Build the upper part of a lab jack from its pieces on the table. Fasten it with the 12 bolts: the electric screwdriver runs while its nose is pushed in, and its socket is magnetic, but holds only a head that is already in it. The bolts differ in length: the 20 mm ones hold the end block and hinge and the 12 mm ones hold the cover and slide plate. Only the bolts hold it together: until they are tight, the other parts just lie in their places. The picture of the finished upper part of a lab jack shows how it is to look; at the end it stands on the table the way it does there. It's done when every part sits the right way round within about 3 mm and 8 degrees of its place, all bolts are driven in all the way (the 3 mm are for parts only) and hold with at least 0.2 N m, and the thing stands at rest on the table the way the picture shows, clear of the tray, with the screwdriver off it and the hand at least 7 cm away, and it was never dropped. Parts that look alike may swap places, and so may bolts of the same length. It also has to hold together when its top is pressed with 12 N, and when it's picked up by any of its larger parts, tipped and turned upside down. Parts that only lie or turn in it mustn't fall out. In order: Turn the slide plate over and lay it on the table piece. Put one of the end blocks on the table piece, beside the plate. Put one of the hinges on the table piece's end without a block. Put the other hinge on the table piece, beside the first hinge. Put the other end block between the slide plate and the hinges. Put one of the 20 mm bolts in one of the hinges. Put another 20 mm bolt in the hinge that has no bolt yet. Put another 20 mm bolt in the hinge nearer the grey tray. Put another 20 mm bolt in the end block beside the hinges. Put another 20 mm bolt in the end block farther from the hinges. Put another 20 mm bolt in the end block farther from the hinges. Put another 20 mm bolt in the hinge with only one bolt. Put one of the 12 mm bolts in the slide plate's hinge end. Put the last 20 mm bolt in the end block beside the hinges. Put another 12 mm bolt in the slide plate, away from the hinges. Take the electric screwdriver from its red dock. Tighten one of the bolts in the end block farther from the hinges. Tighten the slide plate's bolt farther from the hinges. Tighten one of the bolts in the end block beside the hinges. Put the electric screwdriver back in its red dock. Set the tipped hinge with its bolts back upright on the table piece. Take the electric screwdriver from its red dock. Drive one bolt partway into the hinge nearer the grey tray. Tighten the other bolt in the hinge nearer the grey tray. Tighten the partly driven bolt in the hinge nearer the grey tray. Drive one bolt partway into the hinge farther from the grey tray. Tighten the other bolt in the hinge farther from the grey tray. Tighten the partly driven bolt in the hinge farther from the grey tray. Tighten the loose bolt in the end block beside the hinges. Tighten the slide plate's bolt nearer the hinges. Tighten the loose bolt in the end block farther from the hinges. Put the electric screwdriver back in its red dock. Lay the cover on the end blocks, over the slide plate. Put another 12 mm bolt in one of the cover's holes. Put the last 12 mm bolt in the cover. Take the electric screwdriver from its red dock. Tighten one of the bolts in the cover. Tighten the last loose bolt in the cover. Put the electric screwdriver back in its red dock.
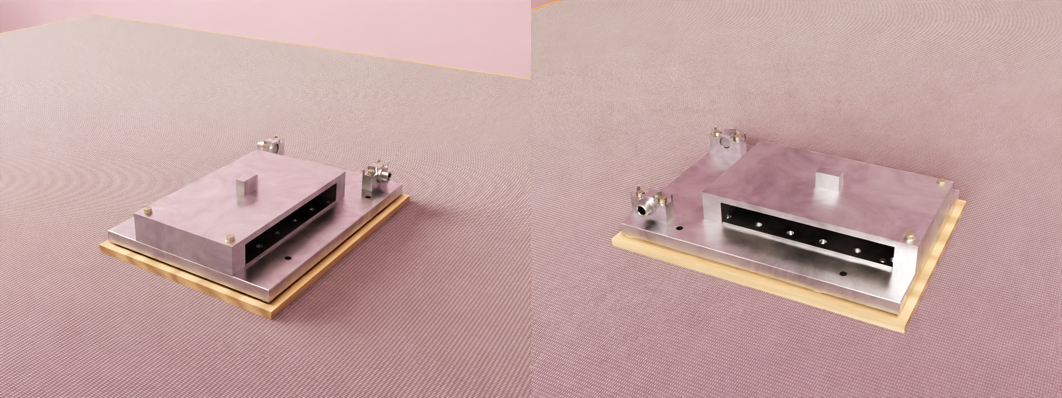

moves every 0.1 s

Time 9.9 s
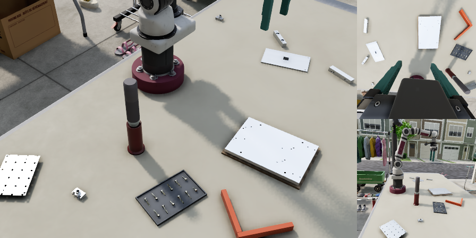C543 R556622467500600500437500422080

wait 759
R500499500
R497492498500502499500
R492484495499504499500
R480480488499509497500
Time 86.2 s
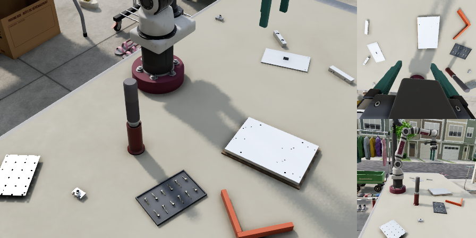C543 R555620466501600500436501423080

R468479483498514495500
R460483478498518494500
R456487476497520494460
R454492476497520494460
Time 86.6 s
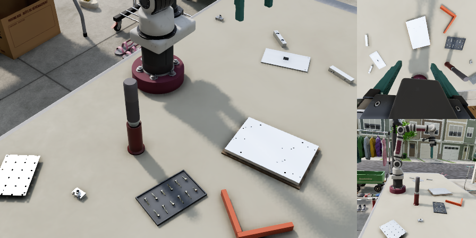C543 R540612457510599496419506441080

R453495476497520494460
R452498477497521494460
R450501479497521494463
R450503481497521494500
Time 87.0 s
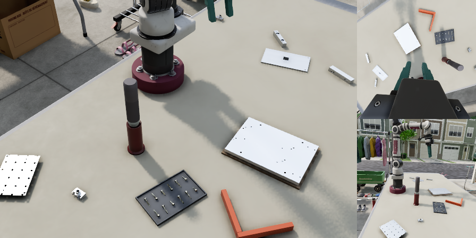C543 R520611448519598488407514467022

R450505482497521495500
R449506483497521495500
R448506484497521495500
R447508485497521494500
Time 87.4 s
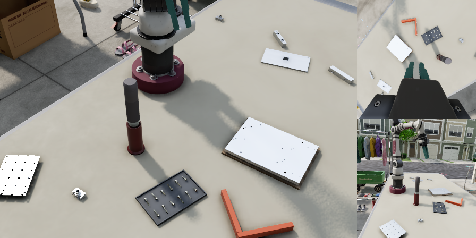C543 R502612441523595480403522491014

R447511485497521494500
R448513486497521495500
R449513487497521495500
R450513487497520494500
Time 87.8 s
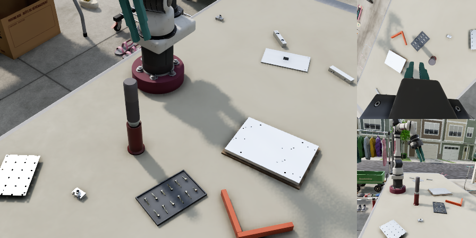C543 R478617435525591468408533521014

R450513487498521494500
R450513489498521494500
R449514490497521495500
R450516491497521495500
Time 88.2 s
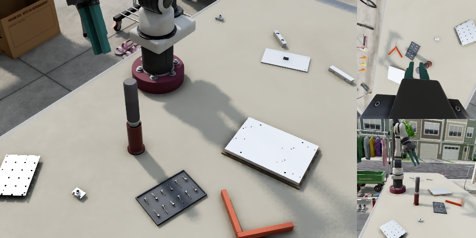C543 R457623430524587458422543545014

R451518492497522494500
R451518494497522494500
R450518495497522494500
R450520496497522493500
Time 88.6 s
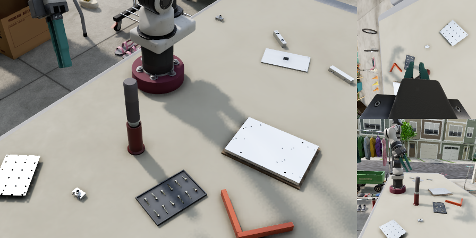C543 R437630427518583448443552564014

R450523497497522493500
R452526499497522494500
R455529501497522494500
R460534503498521494500
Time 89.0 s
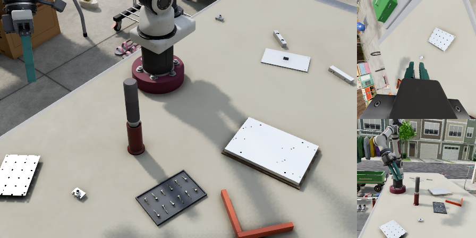C543 R417640426510580440471560575014

R464539505498519495500
R470544505498515496500
R474548504499512497500
R479551502499510498500
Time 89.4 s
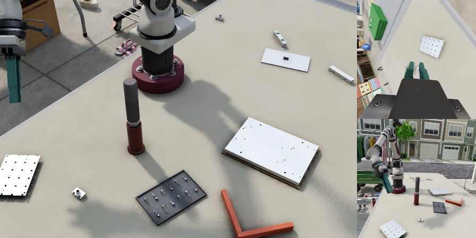C543 R404658427503577437492563577014

R485551502499508499500
R490553503500506499500
R493554503500505499500
R495551502
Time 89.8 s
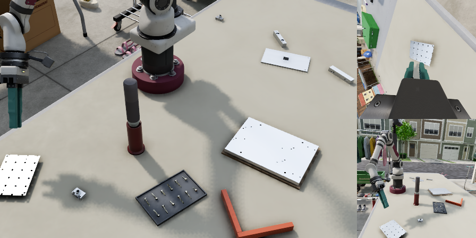C543 R399679428499577436500564577014

R498546502501502500500
R499537501
R500527500
R500514500
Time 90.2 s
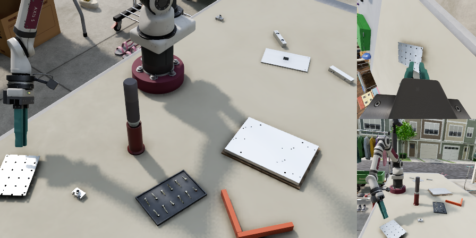C543 R398695428499577436502564577014

hold
R500501500
hold
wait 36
R500502500
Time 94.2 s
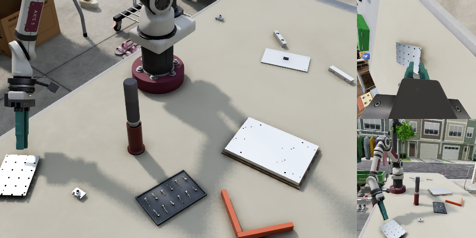C543 R399696428498577436502564577014

R500511499
R500518498
R500513496
R500504495499500500500
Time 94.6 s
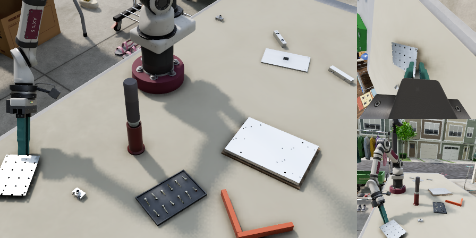C543 R399701427498577436502564577014

R500500494495500500500
R500499494491500500500
R500499495487500500500
R499498495484500500500
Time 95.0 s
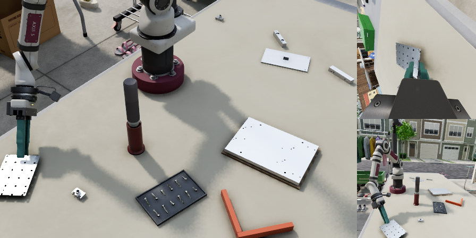C543 R399701425499569428502572569014

R499498494483500501500
R500498494483500501500
R500499494485501501500
R499498494488501500503
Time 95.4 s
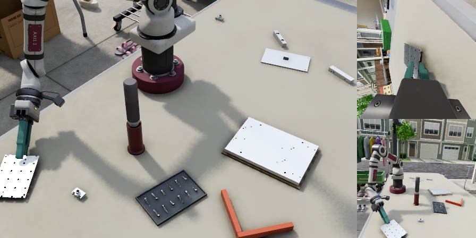C543 R398700422497551414501586551014

R499495495
R500491496498500500495
R500490496
R500490496500500500497
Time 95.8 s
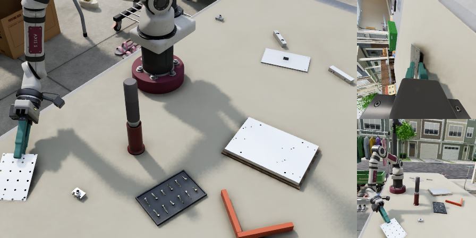C543 R398697420497546411501589546010

R500490496
R500489496
R500489496
R500490497
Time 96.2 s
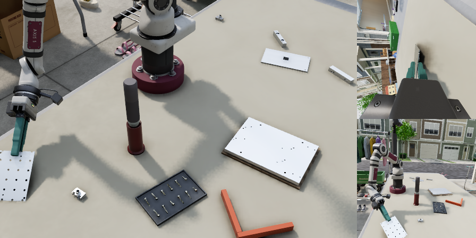C543 R398693419497546411501589546007

hold
hold
R500500500500499500492
hold
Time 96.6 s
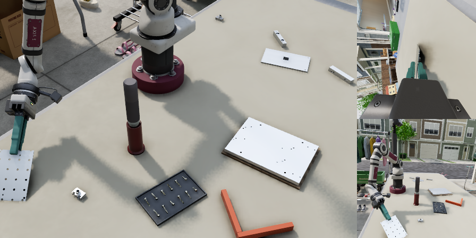C543 R398691418497546411501589546007

hold
hold
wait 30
R500499500
R500493500
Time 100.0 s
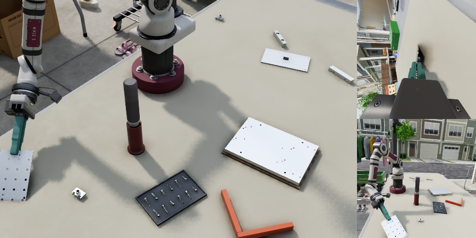C543 R398691418498546411501589546001

R499485500
R501474499500501500500
R505465497501501500500
R516463493507502500500
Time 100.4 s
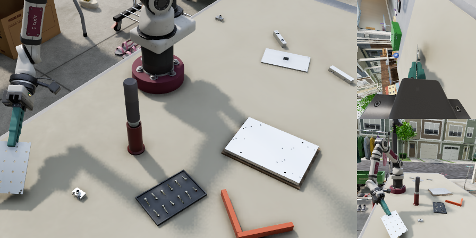C543 R399682418497548412501588548001

R528466490513503499500
R538473487517504498500
R541480485518504498500
R538486486516504498500
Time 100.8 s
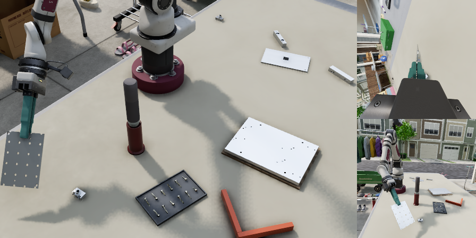C543 R413671413493567426506574567001

R533489489514504498500
R527491493511503498500
R522493495509502499500
R520495497507502498500
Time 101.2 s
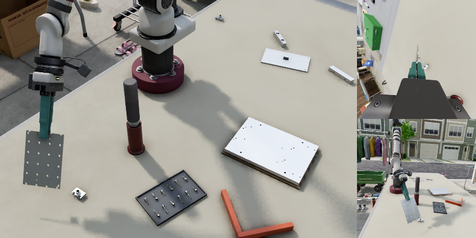C543 R424667411491579439511562578001

R519496497507502498500
R520496497507502498500
R520496497507502498500
R523496498508502498500
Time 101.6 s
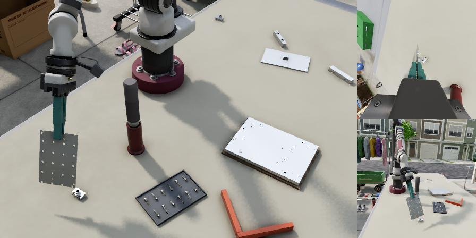C543 R434666410491586450515551585001

R528497499510503498500
R537497499514504497500
R544496499517505495500
R549495501519505495500
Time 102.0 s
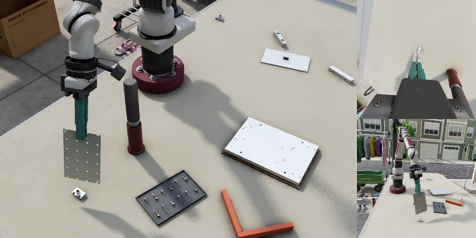C543 R448664409492595469521532592001

R553496502519505494500
R555497503519506494500
R555497505519506493500
R556498506519505492500
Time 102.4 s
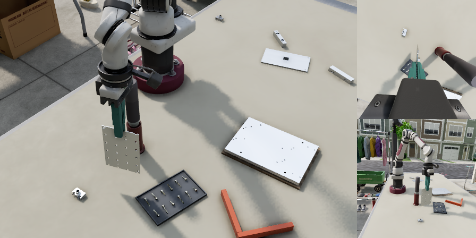C543 R468663411497600494529507595001

R556499507519505492500
R555501508519506491500
R555502510519506491500
R555503512519505490500
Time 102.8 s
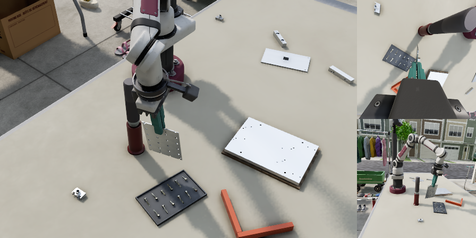C543 R493662415509596525537474589001

R554504513519505490500
R553506514519506490500
R553508515519506489500
R551509518519506489500
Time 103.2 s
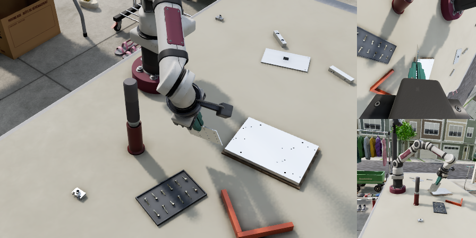C543 R515664421523584549538446575001

R548510521518506489500
R548512523517506488500
R547515522517506488500
R538522517514505491500
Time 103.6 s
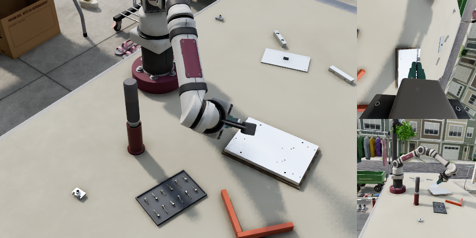C543 R533669429537568564535427559001

R526527511509503494500
R514526505504502496500
R506520502
R501512500
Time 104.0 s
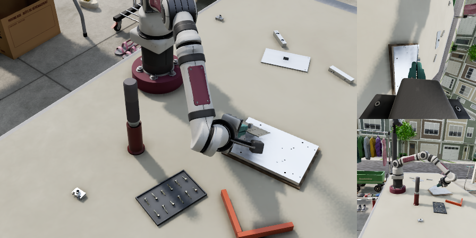C543 R542680433543558569531418548001

R500504500500500499500
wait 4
R500500500
hold
hold
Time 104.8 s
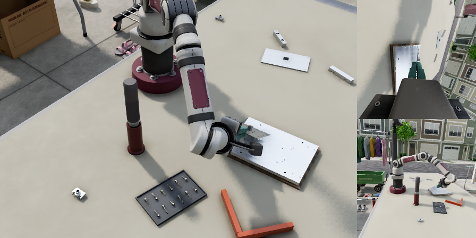C543 R542681433544558569531418549001

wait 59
R500501500501500499500
R499503499
R499505499
R499505500500500500515
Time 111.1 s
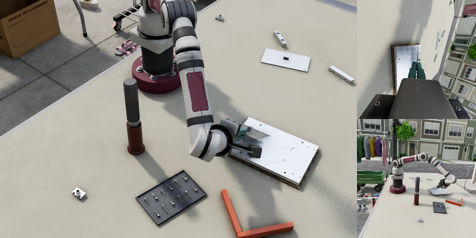C543 R542682433544557570530418548001

R500503500500500500514
hold
hold
R500500500
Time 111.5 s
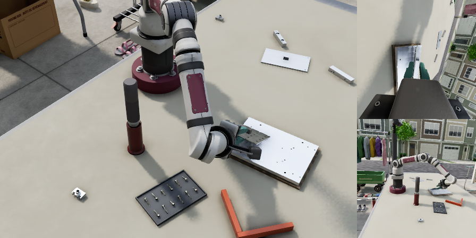C543 R542683433544557570530418548015

R499504498
R499510497
R499513497
R498513497
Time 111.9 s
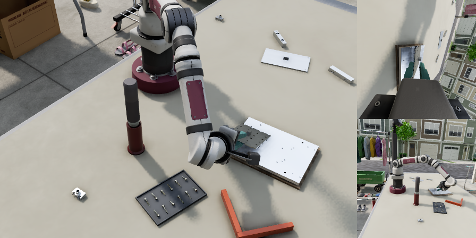C543 R542687432544557570530418548016

R498512497
R498512497
R498511497
R498511497
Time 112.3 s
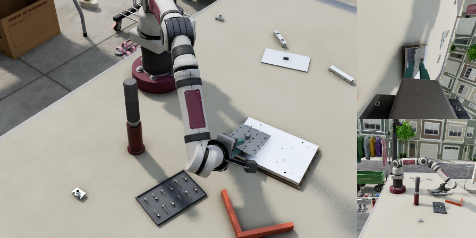C543 R541692431544556570530417548015

R498511497
R498512497
R497512497
R497511496
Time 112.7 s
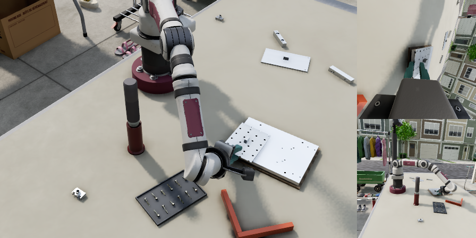C543 R540697429544556570530417548015

R497508494497500502500
R496505492495500504500
R495502491492501505500
R495499492491500505500
